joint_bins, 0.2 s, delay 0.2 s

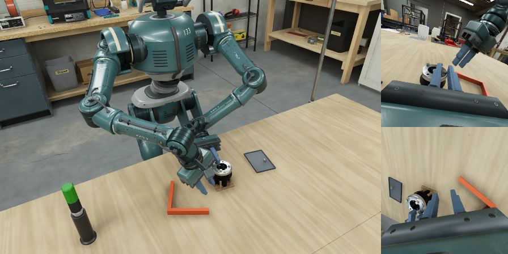R joints 73 28 -79 68 89 -72 16, 579 -118 81, 5 34 -94, 35 -89 -30, 30. L joints 69 5 -124 94 -26 -93 -59, 500 -45 91, 99 -17 1, -17 -99 0, 15. Torso joints 362. Base. Camera 1119 -418 721, -75 35 -56, 46 89 -5

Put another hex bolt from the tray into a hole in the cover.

128 128 128 128 128 128 128 69 145 144 133 155 153 138 115 70 128 128 128 128
